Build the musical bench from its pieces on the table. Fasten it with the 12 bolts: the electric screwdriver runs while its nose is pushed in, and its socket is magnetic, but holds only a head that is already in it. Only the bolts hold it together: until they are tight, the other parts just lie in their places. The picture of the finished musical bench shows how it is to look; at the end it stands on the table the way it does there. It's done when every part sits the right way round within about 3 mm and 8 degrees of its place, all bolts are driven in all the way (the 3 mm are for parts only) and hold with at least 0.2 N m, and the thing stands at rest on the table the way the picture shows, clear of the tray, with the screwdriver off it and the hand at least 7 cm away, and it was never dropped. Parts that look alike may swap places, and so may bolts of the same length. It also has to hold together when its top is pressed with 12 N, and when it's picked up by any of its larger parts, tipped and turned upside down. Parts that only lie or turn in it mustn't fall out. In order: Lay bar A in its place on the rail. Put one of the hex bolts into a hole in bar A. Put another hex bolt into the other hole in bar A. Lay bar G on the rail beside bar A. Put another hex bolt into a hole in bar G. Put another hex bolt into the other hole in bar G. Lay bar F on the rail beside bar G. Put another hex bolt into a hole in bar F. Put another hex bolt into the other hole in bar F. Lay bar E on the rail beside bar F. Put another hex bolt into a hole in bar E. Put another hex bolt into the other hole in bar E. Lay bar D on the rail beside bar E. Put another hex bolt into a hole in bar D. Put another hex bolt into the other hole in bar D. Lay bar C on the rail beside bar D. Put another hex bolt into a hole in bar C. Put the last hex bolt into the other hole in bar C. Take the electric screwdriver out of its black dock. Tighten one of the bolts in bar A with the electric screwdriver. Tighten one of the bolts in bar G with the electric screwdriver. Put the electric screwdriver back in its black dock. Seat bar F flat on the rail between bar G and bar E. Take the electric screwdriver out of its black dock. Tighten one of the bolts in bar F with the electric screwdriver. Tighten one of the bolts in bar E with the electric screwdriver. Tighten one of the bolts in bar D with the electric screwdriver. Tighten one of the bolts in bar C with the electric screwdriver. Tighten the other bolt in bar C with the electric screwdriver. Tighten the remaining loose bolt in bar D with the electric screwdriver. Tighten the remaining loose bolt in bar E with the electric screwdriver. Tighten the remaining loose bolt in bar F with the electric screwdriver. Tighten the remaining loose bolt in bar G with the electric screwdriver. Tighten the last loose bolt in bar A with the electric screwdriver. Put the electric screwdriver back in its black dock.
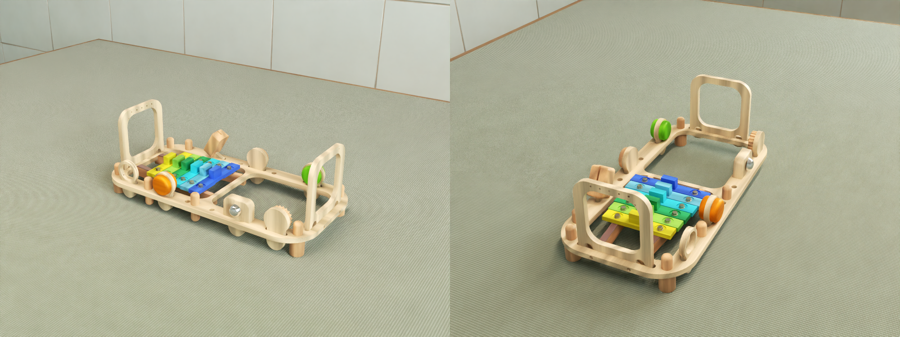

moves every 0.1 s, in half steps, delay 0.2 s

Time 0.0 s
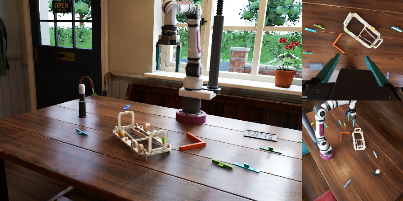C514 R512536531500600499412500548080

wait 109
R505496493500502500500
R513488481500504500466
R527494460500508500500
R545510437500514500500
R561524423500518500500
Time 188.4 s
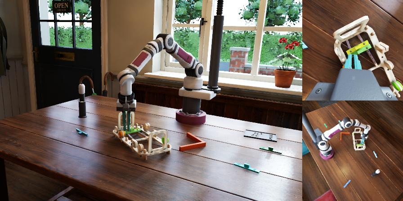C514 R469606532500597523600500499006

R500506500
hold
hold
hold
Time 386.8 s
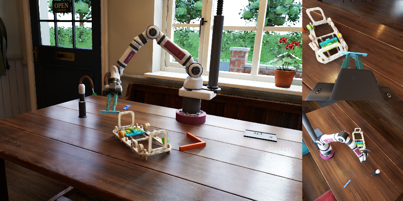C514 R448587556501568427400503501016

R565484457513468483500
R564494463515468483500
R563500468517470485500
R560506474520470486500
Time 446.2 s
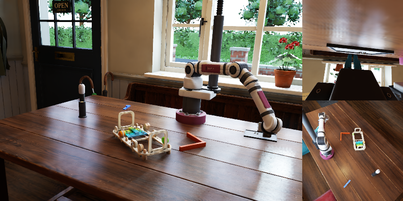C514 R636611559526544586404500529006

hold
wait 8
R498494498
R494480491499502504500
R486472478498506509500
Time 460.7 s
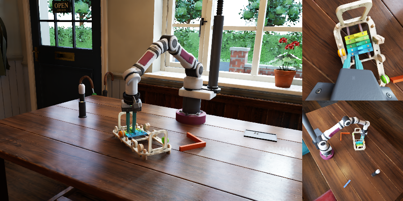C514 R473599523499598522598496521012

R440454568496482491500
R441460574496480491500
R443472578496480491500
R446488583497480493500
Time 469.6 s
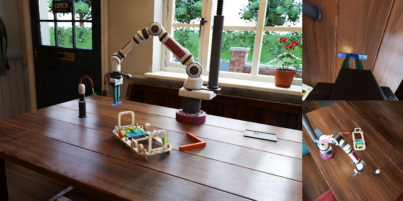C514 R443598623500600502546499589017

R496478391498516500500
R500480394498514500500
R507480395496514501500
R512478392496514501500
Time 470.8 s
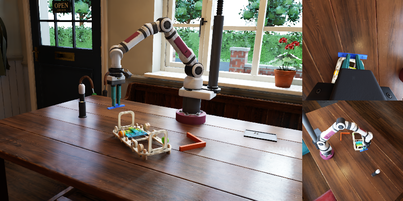C514 R454584560500600501571499570017

R560502409498516498500
R563516415498516498500
R566532420498514498500
R568544426498512498500
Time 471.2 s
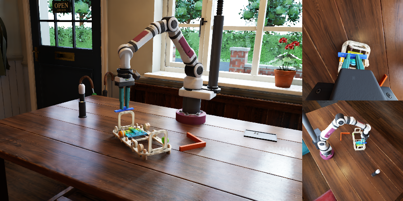C514 R468584538499600502580500561017

R566554431498512498500
R555562445498512500500
R533568467
R514562487
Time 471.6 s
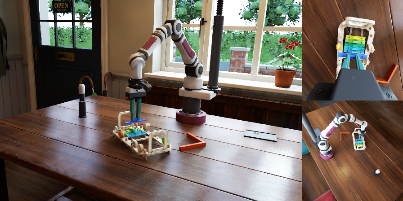C514 R480593526500600502584499554017

R504546497
R500526500
R500512500
hold
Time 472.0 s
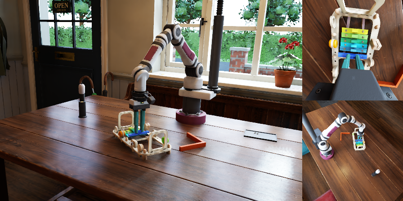C514 R483604523500600501585500553017

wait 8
R498502502
R497506505
R498508502
R500506500
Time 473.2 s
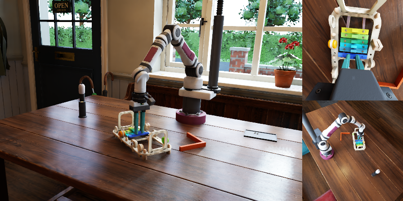C514 R483605523500600501585500553017

R500504500
hold
hold
hold
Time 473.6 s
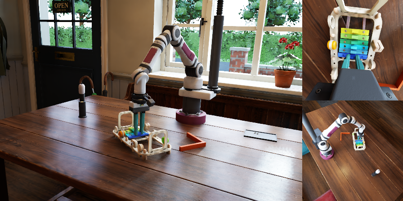C514 R483606524500600501585500553017

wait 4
R500504500
hold
R500504500
R500502500
hold
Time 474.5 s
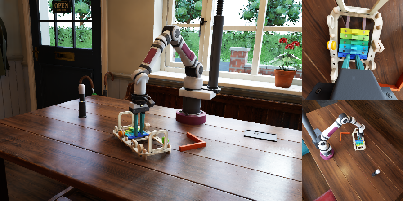C514 R483607524500600501585500553017

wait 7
R500502500500500500515
R500500500500500500506
hold
hold
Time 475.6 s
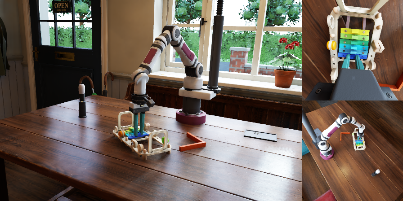C514 R483607524500600501585500552017

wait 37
R500486500
R500464500500500500489
R513452492500494498500
R533452482503482493500
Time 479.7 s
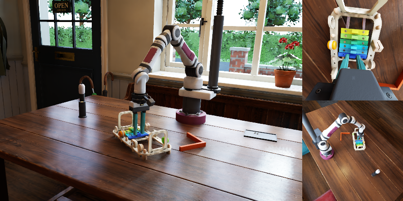C514 R483605524500600501585500553023

R552466474504472491500
R565484469506468491500
R571496468506464491500
R574500470506464489500
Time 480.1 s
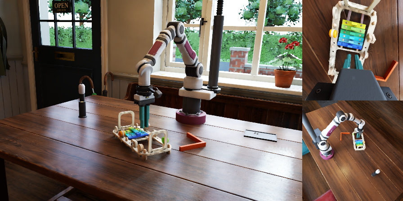C514 R493596519504600504575495566012

R574500474506464487500
R575498476506464487500
R575498478506466487500
R576498482506466487500
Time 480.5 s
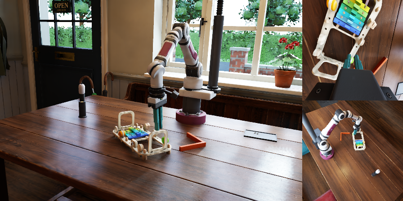C514 R506596513509599509556487582012

R577500486504464487500
R579502485504464489500
R579504487506466489500
R578506491506466487500
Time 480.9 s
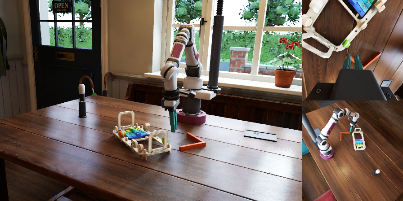C514 R522595510513598516532480593012

R577510496505466485500
R579512497505464485500
R578514502506466487500
R577514508506466487500
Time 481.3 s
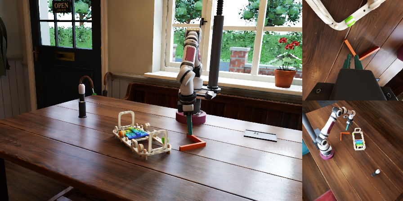C514 R539597508516596524506475597012

R577512510506466487500
R578508512505466485500
R578506514507466484500
R576510514507466484500
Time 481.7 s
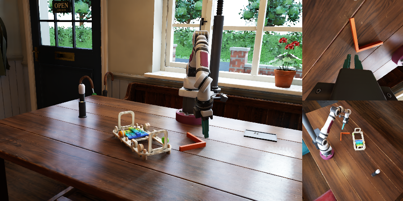C514 R556600510517593533479471593012

R576510516507466484500
R573510521507468484500
R574508525505468485500
R574508527507466484500
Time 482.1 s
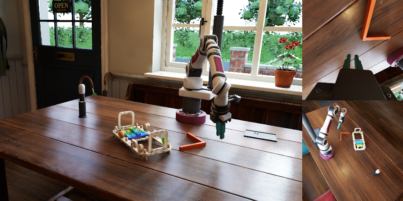C514 R574602514517589543450470581012

R573508529507466484500
R571508529507468484500
R569506532509468484500
R568506536509468482500
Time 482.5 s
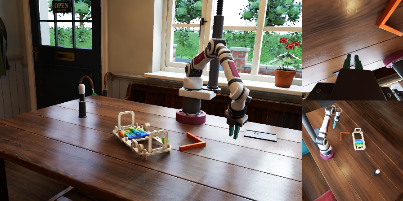C514 R589604520514585551429473565012

R569506540509468482500
R569508544509468484500
R567506544509470484500
R566506547511470482500
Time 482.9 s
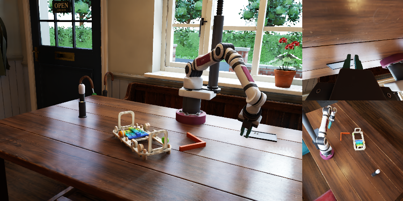C514 R604605528510579560413478543012

R563504551511470482500
R561504556511468482500
R558502558511470484500
R558502560513470483500
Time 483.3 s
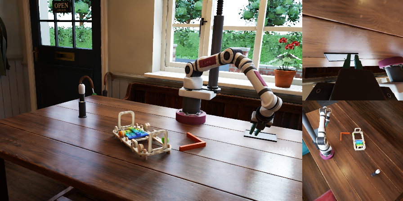C514 R616606538505575566404486524012

R551506557513472483500
R543510553511476484500
R529516537508484488500
R513522516
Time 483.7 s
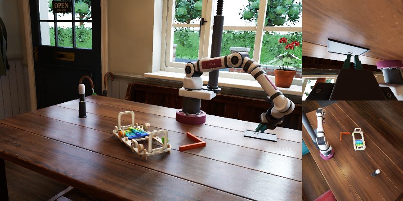C514 R627607550498568573400496501012

R502520502
R500510500500500500500
hold
hold
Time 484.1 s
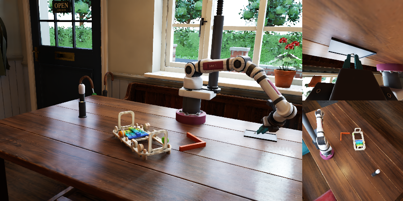C514 R630611554496566575400500495012

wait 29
R498502509
R496502523498498498500
R498504531498496498500
R499508529
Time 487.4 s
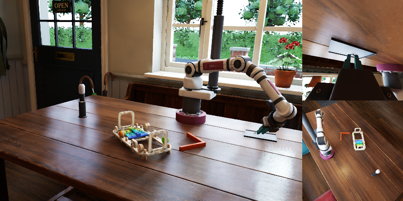C514 R630611555496567574400500495012

R499512518
R498512509
R498508502500498500500
hold
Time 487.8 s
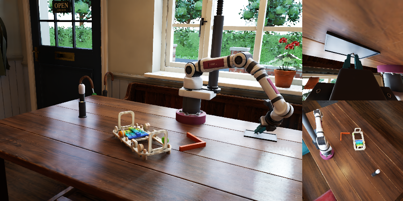C514 R629613560496567574400500494012

R500500500500500500495
hold
hold
hold
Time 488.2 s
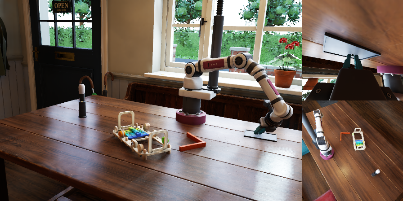C514 R629614560495567574400500493012

R502500500500500500497
hold
hold
R500500500500500500505
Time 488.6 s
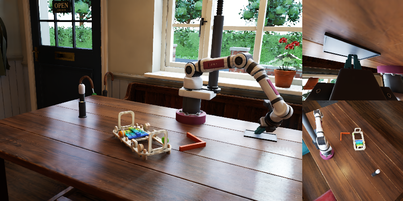C514 R629614560495567574400500493006

hold
hold
hold
hold
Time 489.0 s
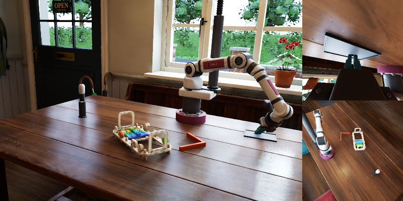C514 R629614560495567574400500493006

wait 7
R504498499
R516492497
R520492496
R514502497
R504510499
hold
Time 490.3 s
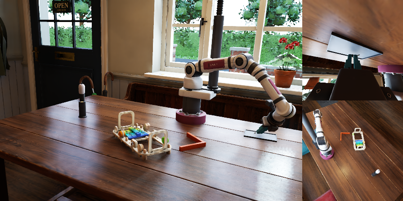C514 R632612560495567574400500493006

R500502500500500500514
R500500500500500500506
hold
R500500500
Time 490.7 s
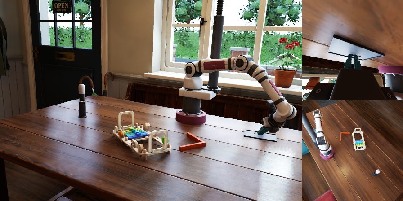C514 R633614560495567574400500493016

hold
hold
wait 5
R500492498500502500500
R497482496502508500500
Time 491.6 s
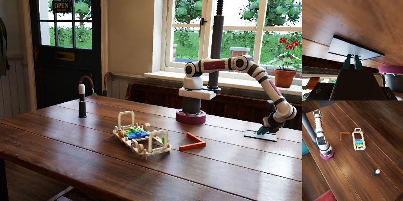C514 R633614560495567574400500493012

R495484495508518499500
R494492491511526496500
R493498487513530495500
R492498487513534495500
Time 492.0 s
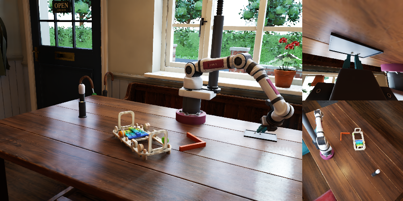C514 R632611559505564577400502505012

R492498487514534497500
R492498487514534497500
R491500485513534495500
R491500485513534495500
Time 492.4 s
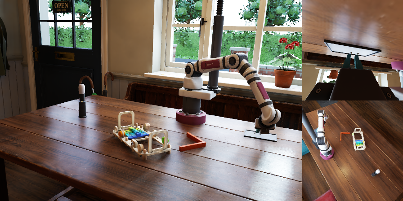C514 R630611556523556579404503527012

R492500487512532498500
R492500489512530498500
R494500489509524496500
R494500491507516497500
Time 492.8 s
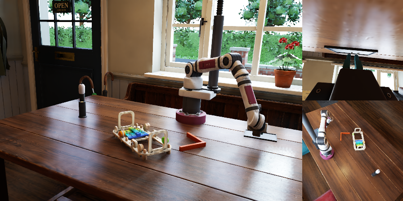C514 R628611553546547575415501552012

R497500494504510499500
hold
hold
hold
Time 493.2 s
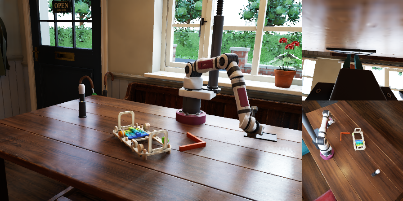C514 R627611552553544572419500559012

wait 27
R500500502
R506500509500492500500
R514500520500484500500
R520502529500476500500
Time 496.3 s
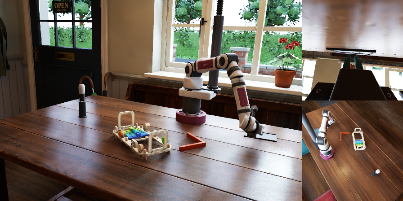C514 R628611552552544573418500557012

R520502533500472500500
R518506529500474500500
R514510522500482500500
R506514511502490500500
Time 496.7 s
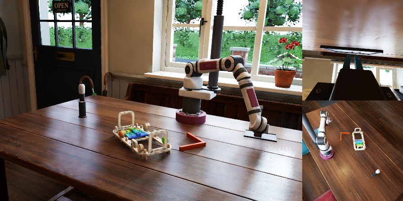C514 R632611559537544582409500541012

R503512504
R500506500
R500502500498502500488
hold
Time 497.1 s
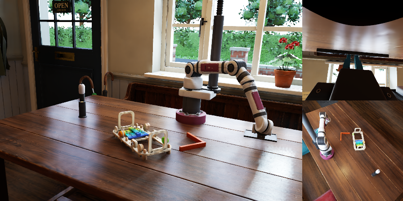C514 R633613560533543584407500537012

hold
R500502500500500500500
hold
hold
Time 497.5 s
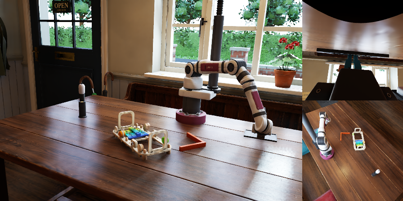C514 R633613560533544583407500537006

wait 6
R497498496
R492494491
R492488489
R492486489
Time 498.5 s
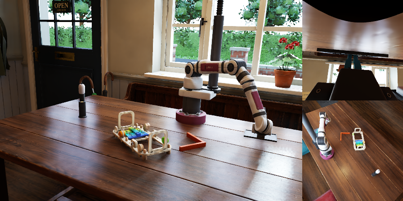C514 R632613559533544583407500537006

R492488491
hold
hold
hold
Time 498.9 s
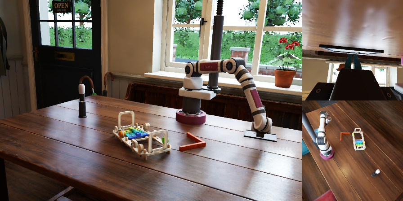C514 R631611558534544583407500537006

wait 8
R500496498
R495482495498502502500
R483470487498504509500
R462478471495508519500
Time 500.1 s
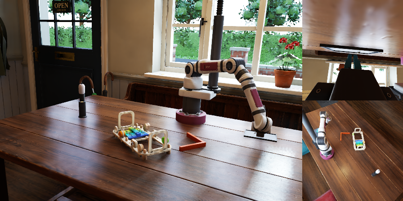C514 R630609557534545583407500538006

R441492456495514525500
R430498452493518530500
R426498451492518532500
R422496452492518534500
